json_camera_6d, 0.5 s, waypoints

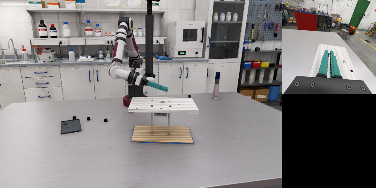R 111 -23 904, 94 33 -2, -10 21 -97, 6. Camera 449, -1 -96 -28
{"arm": {"position": [0.111, -0.023, 0.904], "rotation": [0.318, -0.919, -0.234, -0.098, 0.214, -0.972], "gripper": 0.006}}

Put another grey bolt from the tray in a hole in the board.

{"arm": {"position": [0.124, 0.001, 0.908], "rotation": [0.281, -0.909, -0.308, -0.135, 0.280, -0.950], "gripper": 0.000}}
